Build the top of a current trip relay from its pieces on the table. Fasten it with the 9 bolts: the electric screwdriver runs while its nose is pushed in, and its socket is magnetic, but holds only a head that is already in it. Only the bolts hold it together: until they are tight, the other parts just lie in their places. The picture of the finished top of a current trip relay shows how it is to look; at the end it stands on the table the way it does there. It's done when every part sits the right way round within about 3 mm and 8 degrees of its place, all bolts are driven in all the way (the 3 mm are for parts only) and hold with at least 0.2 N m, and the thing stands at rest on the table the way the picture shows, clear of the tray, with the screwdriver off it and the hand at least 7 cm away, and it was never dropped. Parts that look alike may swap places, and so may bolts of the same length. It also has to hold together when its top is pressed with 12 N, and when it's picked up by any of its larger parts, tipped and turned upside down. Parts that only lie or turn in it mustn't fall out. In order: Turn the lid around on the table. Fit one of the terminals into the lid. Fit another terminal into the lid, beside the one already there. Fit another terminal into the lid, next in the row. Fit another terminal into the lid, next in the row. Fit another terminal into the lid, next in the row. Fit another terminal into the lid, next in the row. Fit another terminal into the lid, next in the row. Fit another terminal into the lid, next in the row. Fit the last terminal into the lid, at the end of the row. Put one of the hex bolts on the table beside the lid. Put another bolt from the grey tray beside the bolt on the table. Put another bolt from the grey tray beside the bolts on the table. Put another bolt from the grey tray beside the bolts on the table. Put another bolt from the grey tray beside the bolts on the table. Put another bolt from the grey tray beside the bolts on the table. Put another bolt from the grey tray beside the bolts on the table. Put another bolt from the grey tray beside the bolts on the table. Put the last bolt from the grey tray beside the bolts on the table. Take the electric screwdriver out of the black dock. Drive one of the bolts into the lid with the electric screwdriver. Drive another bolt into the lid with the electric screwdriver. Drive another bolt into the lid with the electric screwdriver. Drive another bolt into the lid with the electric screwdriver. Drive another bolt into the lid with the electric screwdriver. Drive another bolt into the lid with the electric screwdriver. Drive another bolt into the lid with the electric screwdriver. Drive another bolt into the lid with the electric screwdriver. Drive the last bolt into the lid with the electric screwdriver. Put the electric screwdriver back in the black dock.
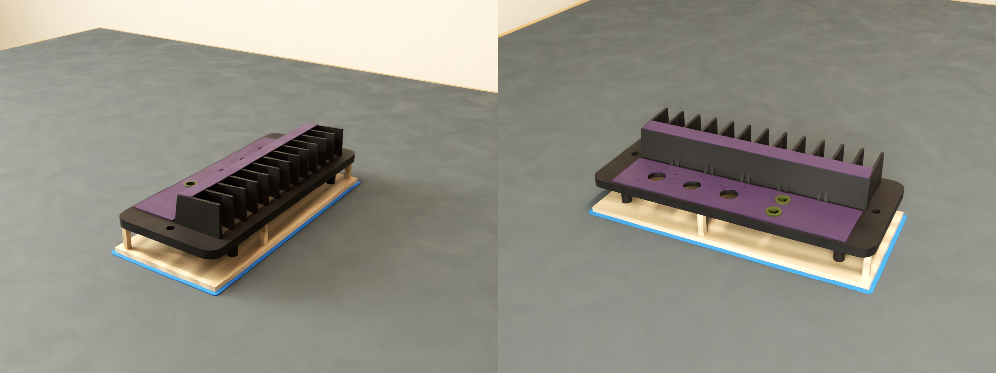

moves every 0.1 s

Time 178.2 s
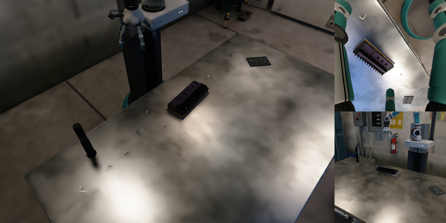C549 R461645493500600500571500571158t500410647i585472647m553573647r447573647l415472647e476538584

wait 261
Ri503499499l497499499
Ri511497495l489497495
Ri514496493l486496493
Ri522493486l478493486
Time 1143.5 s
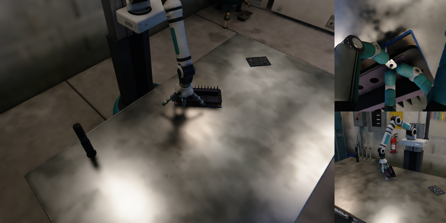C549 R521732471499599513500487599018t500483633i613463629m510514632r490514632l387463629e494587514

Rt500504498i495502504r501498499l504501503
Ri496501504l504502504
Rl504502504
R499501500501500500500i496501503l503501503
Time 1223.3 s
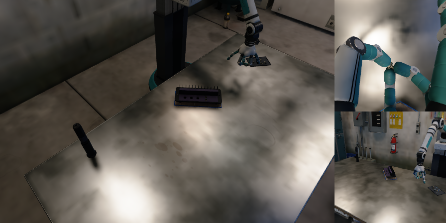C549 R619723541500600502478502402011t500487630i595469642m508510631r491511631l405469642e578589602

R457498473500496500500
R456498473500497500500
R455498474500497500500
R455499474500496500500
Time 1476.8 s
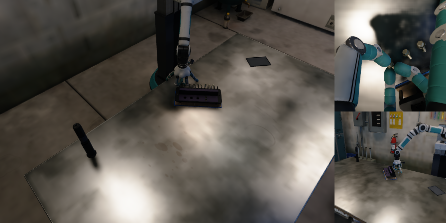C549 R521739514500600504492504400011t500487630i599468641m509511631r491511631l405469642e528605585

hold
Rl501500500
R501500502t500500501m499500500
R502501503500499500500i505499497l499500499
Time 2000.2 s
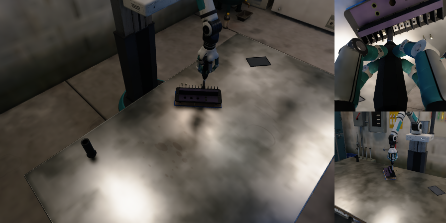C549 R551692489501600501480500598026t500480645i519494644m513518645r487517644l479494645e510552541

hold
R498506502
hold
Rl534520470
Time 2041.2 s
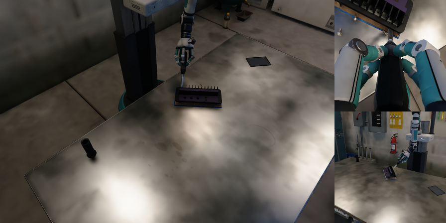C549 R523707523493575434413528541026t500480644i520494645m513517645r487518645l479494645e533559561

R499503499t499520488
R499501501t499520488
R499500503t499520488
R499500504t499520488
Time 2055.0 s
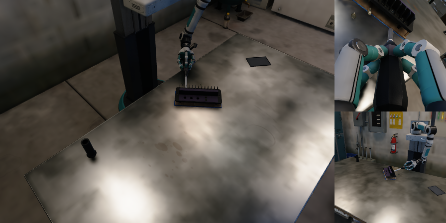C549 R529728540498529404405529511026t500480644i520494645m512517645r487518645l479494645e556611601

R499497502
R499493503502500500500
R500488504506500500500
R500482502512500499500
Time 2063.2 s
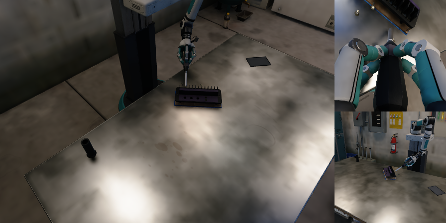C549 R529718541498553415405525518026t500480644i520494645m512517645r487518645l479494645e553585593

hold
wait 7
R499497500
R499493499
R501489498
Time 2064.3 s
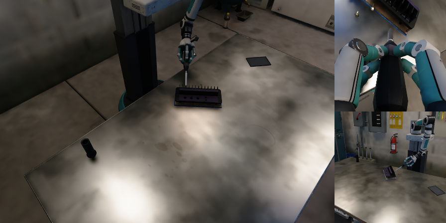C549 R529716541498553415405525518026t500480644i520494645m512517645r487518645l479494645e553584593

R505486498
R511481494503504496500
R517475487509514488500
R521470480513522481500
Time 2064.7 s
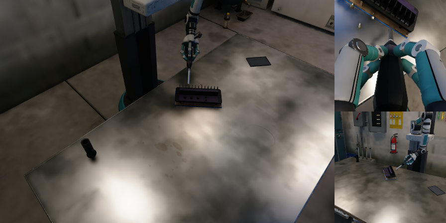C549 R535708537494561421412533533026t500480644i520494645m512517645r487518645l479494645e548572588

R521468476515524479500
R520469475515523480500
R520470473514523480500
R519471471514523480500t499520487
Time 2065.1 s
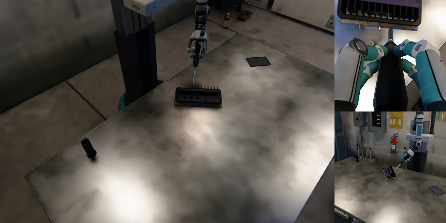C549 R544696527490579440442544568026t500480644i520494645m513517645r487518645l479494645e531549574

R515473470513522481500t499520487
R511476470513521482500
R507482473511517485500
R505487476507513489500i468522470m475468465
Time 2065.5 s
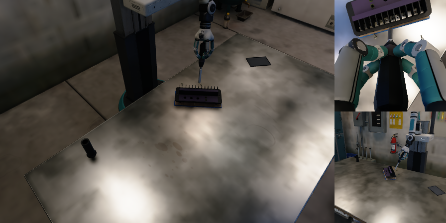C549 R549689517495590457471540587026t500480644i520494645m513517645r487519645l480494645e516539566

R501493484504507493500
R499496491502503497500
Ri467522469
hold
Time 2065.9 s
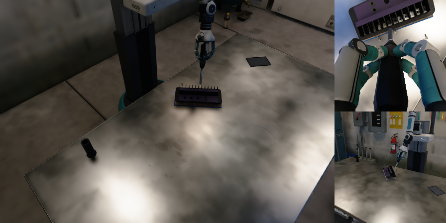C549 R549687512497592461480538590026t500480644i520494645m513517645r487519645l480494645e513539563

hold
R498499500i468522470
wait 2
Ri467522469
hold
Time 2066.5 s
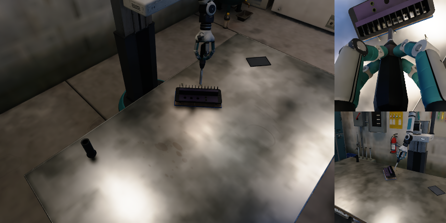C549 R549688512497592461480538590026t500480644i520494645m513517645r487519645l480494645e514539563

hold
Ri468522470
hold
hold
Ri467522469
hold
hold
Ri468522470
hold
hold
Ri467522469
hold
hold
Ri468522470
hold
hold
Ri467522469
hold
hold
Ri468522470
hold
hold
Ri467522469
Rt500520488
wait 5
Ri468522470
hold
hold
Ri467522469
hold
hold
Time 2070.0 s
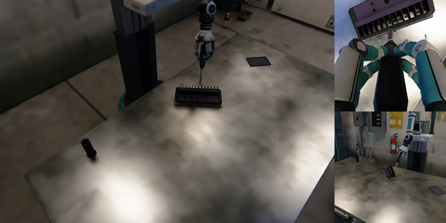C549 R549688512497592461479538590026t500480644i520494645m513517645r487519645l480494645e514539563

Ri468522470
hold
hold
Ri467522469
hold
hold
Ri468522470
hold
hold
Ri467522469
hold
hold
Ri468522470
hold
hold
Ri467522469
hold
hold
Ri468522470
hold
hold
Ri467522469
hold
hold
Ri468522470
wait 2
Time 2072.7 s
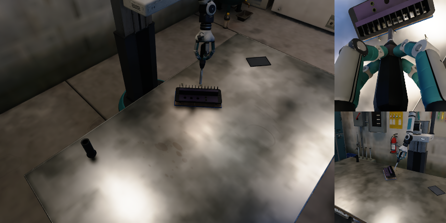C549 R549688512497592461479538590026t500480644i520494645m513517645r487519645l480494645e514539563

Ri467522469
hold
hold
Ri468522470
hold
Rr532473467
Ri467522469
hold
hold
Rr532473466
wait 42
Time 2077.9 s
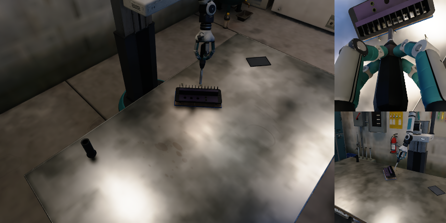C549 R549688512497592461479538590026t500480644i520494645m512517645r487519645l480494645e514539563

hold
hold
hold
hold
hold
hold
hold
hold
hold
hold
hold
hold
hold
hold
hold
Rl529507481
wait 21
R499500499
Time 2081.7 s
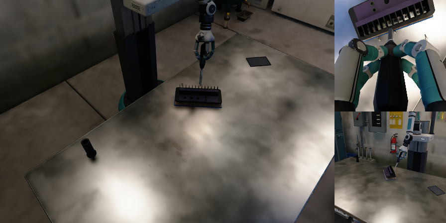C549 R549688512497592461479538590026t500480644i520494645m512517645r487519645l479494645e514539563

R498502496500500499500
R497504493
R496504491499500499500
R496503492
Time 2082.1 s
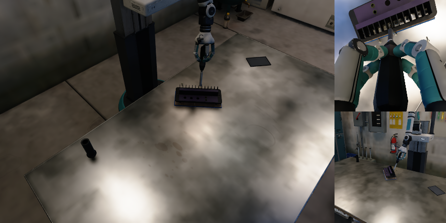C549 R549690509498592460480539590026t500480644i520494645m512517645r487519645l479494645e514540561

R497502493
R498502495
R499502497
R499501500
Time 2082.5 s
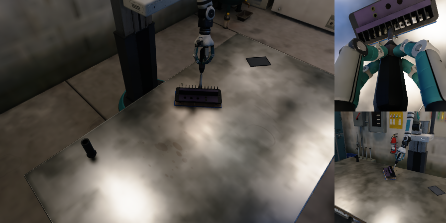C549 R548691507498592460480539590026t500480644i520494645m512517645r487519645l479494645e515542559

R498500502i468522470
R498500503
R498500504i467522469
R498499503501500500500
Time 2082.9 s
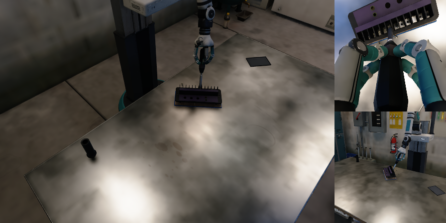C549 R548692508498592460480539590026t500480644i520494645m512517645r487519645l480494645e515542559

R498498500503500500500
R497496494505500500500i468522470l529506481
R497495489508500499500
R497494487509500499500i467522469
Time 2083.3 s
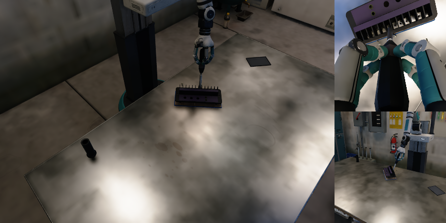C549 R548691506498593464480535592027t500480644i520494645m512518645r487519645l480494645e513542558

R497494485510500499500
R497495484511500499500
R497496483511500498500i468522470
R497497483510499498500i467522469
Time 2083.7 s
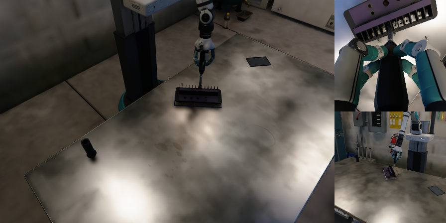C549 R547690500499598480481519596027t500480644i520494645m512518645r487519645l480494645e509543552

R497497483510499499500
R497497483510500499500
R498497483509500499500i467522470
R498497485508500499500
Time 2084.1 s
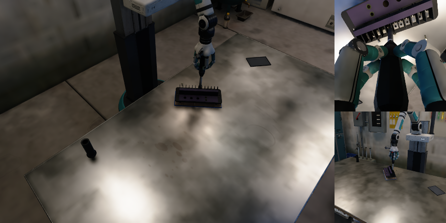C549 R547689493501600493481507598027t500480644i520494645m512518645r487519645l480494645e507546546

R498498488506500499500
R499498493503500499500i467522469
R499498499l528507481
hold
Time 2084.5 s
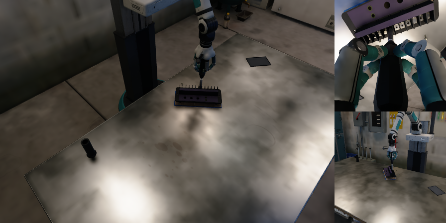C549 R547689489502600501480500598027t500480645i520494645m512518645r487519645l480494645e507549542

R499498503
R499499502
hold
hold
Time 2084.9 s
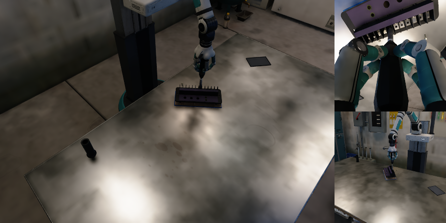C549 R547690490502600500480500598027t500480645i520494645m512518645r487519645l480494645e507549543

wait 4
R499499501
R499502500
R498505500
R498505501
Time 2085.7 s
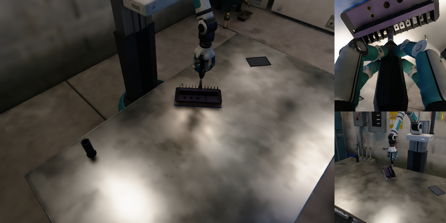C549 R547691490502600500480500598026t500480645i520494645m512518645r487519645l480494645e507549542

R498506502
R499506502
hold
R498505502i468522470
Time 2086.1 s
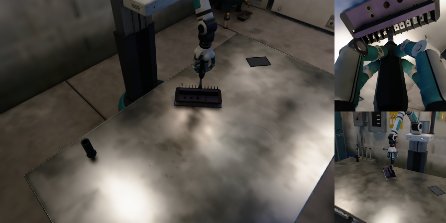C549 R547691490502600500480500598026t500480644i520494645m512517645r487519645l480494644e507550542

R498506502
hold
R498506502
hold
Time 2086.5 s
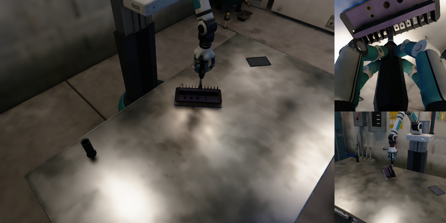C549 R547692490502600500480500598026t500480644i520494645m512517645r487519645l480494644e507550542

hold
R498506502
hold
R498506502
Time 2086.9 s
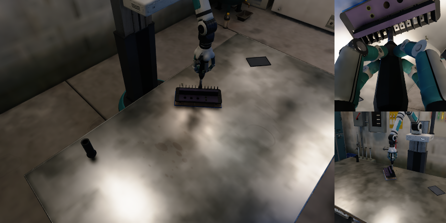C549 R547692490502600500480500598026t500480644i520494645m512517645r487519645l480494644e508550542

hold
R498506502
hold
R497506502
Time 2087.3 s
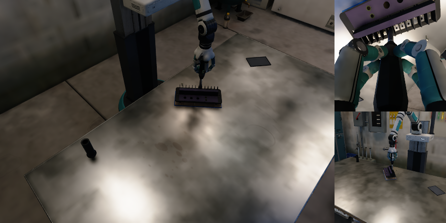C549 R547692490502600500480500598026t500480644i520494644m512517645r487519645l480494644e508550542

hold
R498506502
R498506502
hold
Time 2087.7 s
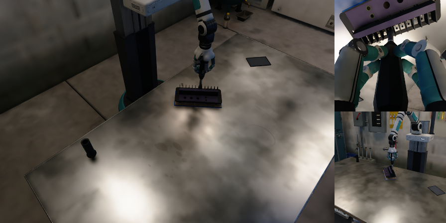C549 R547692490502600500480500598026t500480644i520494645m512517645r487519645l480494644e508550541

R498506502
R498506502
Rm476468466
R497506502
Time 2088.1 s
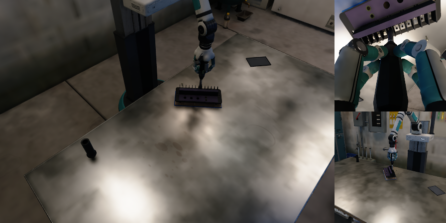C549 R547693490502600500480500598026t500480644i520494645m513517645r487519645l480494644e508550541

hold
R498507502l528506482
Rt500520487i467525468m469472466r525468465l531496482
Rt501520487i468528468m463476466r517466468l529489483
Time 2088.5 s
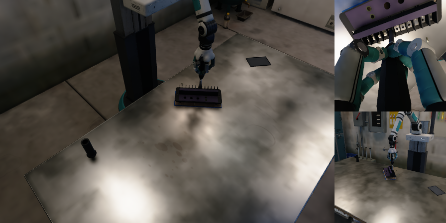C549 R547694490502600499479501598026t500483643i510486641m521500639r510524638l480513640e508551541

Rt501518488i476533472m460483465r506462473l532475483
R496504503t500522484i480535474m463491473r501464476l535463481
Rt500520486i480535473m464495477r501463476l537462478
R497504503t500521485m463497478r499462476l538460476
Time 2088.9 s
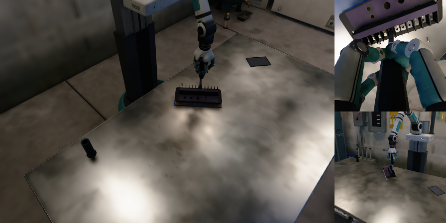C549 R547694490503600499480501598023t500484642i509486640m517496636r510523638l480514639e508551541

Rt501523482i475519476m461502481r498464479l540460474
Rt501524482m461503482r497463479l541461473
Rt501524481r496462479
Rt502524481m461504483r495462479
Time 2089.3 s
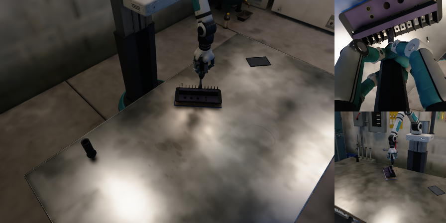C549 R547694490503600499480501598023t500484642i509486640m518496636r509523638l479514639e508551541

Rt501518487i481513484m471499487r498470485l538472478
R499500502501500501500t500506497i494505497m493498497r500491497l514496495
R500496501t500499500i501500500m500501500r500501500l499500500
R501493501501500502500m500501500
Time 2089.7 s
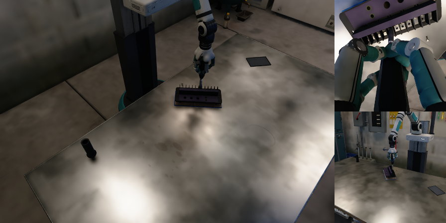C549 R547693490502600500480500598027t500481643i511484641m520497637r509524639l478514640e508551541

R500492501i499501499
R500493500i499501499
Rt500499499i500500499m500502499r499500499l500499499
Rt500494501i507500501m503509503r492505502l495495501
